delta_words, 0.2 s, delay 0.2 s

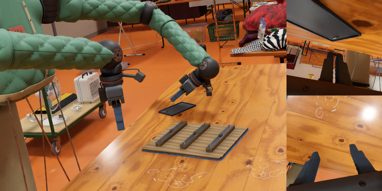R -139 434 1208, 0 100 -1, 13 -1 -99, 60. L 48 568 1791, -77 59 25, -31 -1 -95, 6. Camera 635, -4 29 96, 99 15 0

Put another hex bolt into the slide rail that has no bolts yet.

R near 1 L left 20 up 25 near 68 tipnear 9 cw 1 tipright 14 close 6
